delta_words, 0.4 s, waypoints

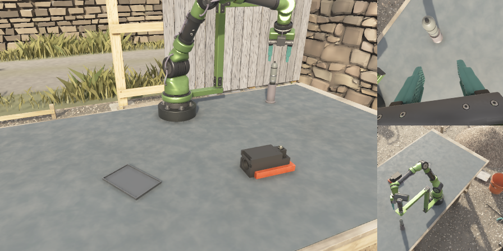R 378 256 1209, 8 94 32, 96 1 -28, 60. Camera 493, 0 43 90, 100 1 0

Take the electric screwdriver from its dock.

R right 20 down 2 away 90 tipaway 4 cw 22 tipright 3
